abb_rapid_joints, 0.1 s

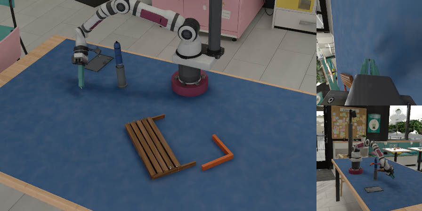R joints 79 65 66 22 85 -57, 255 -429 55, 64 32 -70, -68 -20 -71, 6. Camera 1446 665 1130, -68 -40 -61, -46 88 -6
MoveAbsJ [78.7,65.3,65.9,21.5,84.7,-57.3], vmax, fine, tool0;
g_MoveTo 6.1;

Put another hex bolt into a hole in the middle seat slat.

MoveAbsJ [73.8,62.8,70.8,23.4,81.8,-71.6], vmax, fine, tool0;
g_MoveTo 0.1;
